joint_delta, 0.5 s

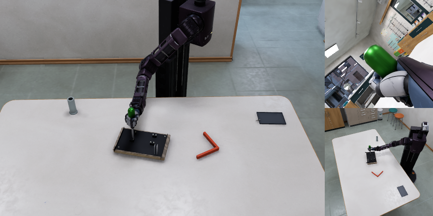R joints -39 24 63 78 53 18 80, 109 -715 201, 88 -47 9, -48 -87 13, 0, tips 29 54 86, 17 31 57, 5 30 57, -8 27 54, -18 26 52. Torso joints 687. Base. Camera 819 -1646 1328, -39 64 -66, 85 53 1

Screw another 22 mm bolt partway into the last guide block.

R496501494492499511508500t499501498i501508488m499510493r499510492l500508488 B500500500
